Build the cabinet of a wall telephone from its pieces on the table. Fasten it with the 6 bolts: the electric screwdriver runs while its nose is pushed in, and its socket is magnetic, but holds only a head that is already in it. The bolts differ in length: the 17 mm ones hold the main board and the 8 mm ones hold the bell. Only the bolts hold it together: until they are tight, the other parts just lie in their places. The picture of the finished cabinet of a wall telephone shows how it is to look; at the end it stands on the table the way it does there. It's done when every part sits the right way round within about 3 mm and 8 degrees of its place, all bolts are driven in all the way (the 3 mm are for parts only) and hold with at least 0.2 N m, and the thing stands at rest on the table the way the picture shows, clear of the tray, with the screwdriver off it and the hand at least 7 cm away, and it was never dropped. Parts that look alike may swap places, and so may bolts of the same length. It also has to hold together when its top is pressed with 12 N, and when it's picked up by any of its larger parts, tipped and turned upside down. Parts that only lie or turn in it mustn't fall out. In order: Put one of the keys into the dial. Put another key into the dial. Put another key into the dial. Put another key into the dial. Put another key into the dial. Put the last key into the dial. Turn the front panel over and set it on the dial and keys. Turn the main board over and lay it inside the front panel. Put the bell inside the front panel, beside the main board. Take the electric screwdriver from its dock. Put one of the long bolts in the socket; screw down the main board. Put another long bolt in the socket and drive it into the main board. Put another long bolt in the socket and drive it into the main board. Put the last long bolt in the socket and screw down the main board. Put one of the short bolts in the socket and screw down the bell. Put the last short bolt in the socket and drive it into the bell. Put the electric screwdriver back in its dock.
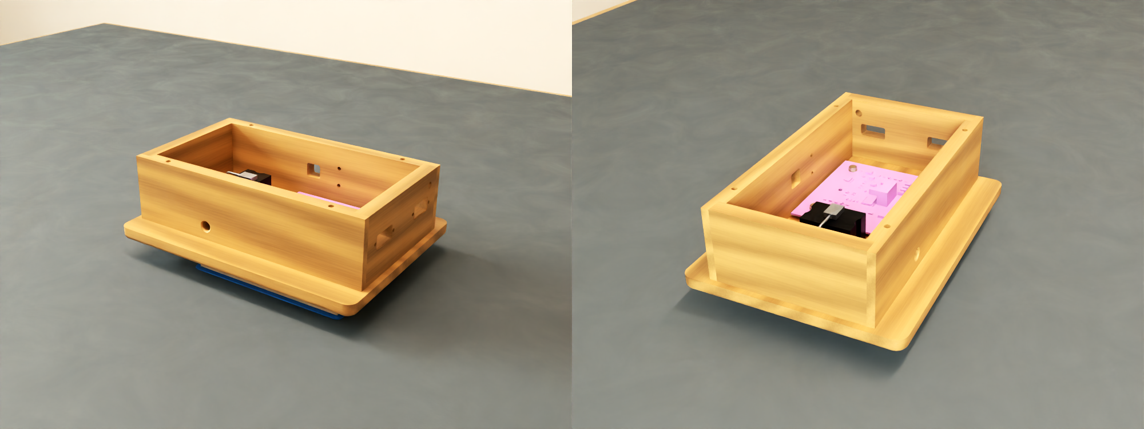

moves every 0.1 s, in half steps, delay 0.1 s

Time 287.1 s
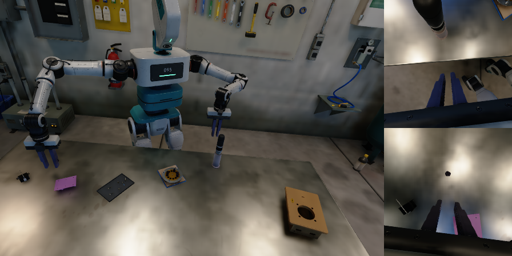C534 R344705443501600501599499516034e338603509 L550687508501600500400501496015e587625574

hold
hold
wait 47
R499502506500492500488
R494502513500476500500
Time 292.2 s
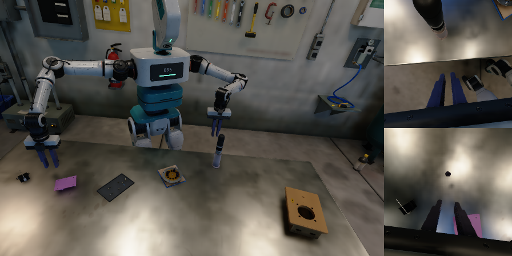C534 R344705443501600501599499517034e338603509 L550687508501600500400501496015e587625574

R492500521500460500500
R489500528500450500500
R489502531500446500500
R489506531500444500500e491492527
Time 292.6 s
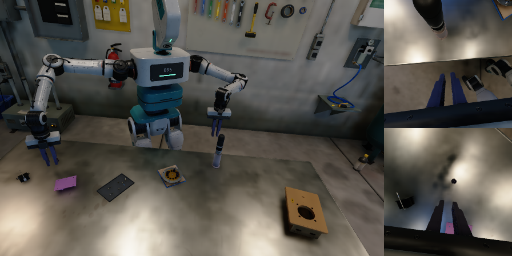C534 R342705449500600501586500551022e337600514 L550687508501600500400501496015e587625574

R490506533500442500500
R491502530500444500500
R492502531500444500500
R489502531500444500500
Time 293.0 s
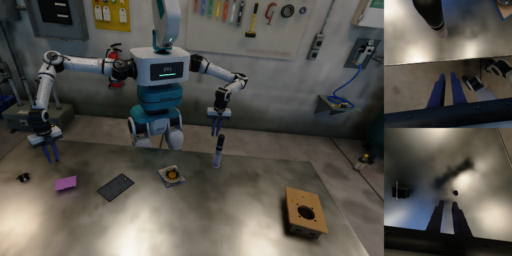C534 R340706455500600501561500579022e336599518 L550687508501600500400501496015e587624574

R489504528500446500500
R489502528500448500500
R492506521500458500500
R494518513500474500500
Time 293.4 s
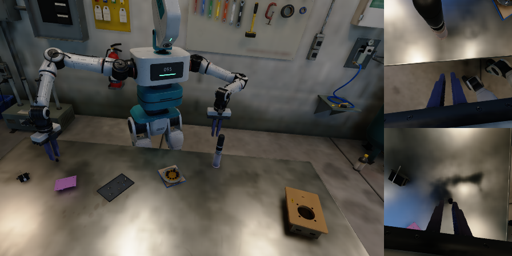C534 R338707461499600500525500597022e335596522 L550687508501600500400501496015e587624574

R499526506500488500500
R501524502
R503518501
R500510500
